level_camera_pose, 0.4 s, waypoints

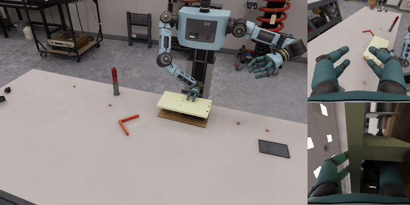R 227 841 1162, -37 -9 -93, -6 100 -7, 14, tips 18 -15 129, 19 15 129, -19 14 128, -19 -16 129. L 492 537 1002, -87 47 -15, -17 0 99, 44, tips 18 30 131, 19 -30 131, -19 -30 131, -19 30 131. Base. Camera 929, 0 59 81, 100 0 0
R557710541463491407494600493014t500500500i500500500m500500500r500500500 L623634501413547485483500599044t500500500i500500500m500500500r500500500 B500500500

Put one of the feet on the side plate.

R559711548463491407494600493024t500494502i500506502m500506502r500494502
